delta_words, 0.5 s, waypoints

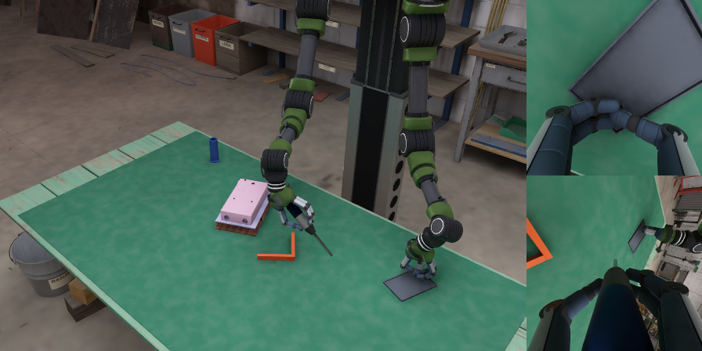R 123 1062 1322, 65 66 -39, 70 -71 -4, 26, tips 0 -21 144, 12 23 146, -12 21 146. L 505 1223 1238, 11 99 3, -93 10 36, 0, tips 0 3 128, 12 -3 130, -12 -3 130. Base. Camera 1231, -1 55 84, 100 1 0

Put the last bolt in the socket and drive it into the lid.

R right 8 up 12 near 13 ccw 4 tipleft 3 close 15t500518493i500483494m500488496 L left 7 up 19 near 1 cw 1 tipleft 3t500496497i500504498m500503498 B500499500
